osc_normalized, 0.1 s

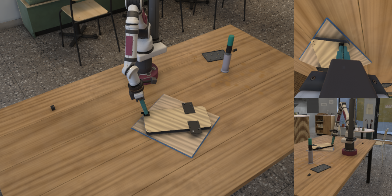R 295 -176 50, 15 21 -96, -89 45 -4, 1. Camera 1183 -754 1045, -63 42 -65, 55 83 0

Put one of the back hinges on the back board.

[0.003, 0.001, -0.008, 0.000, 0.000, 0.000, 1.00]
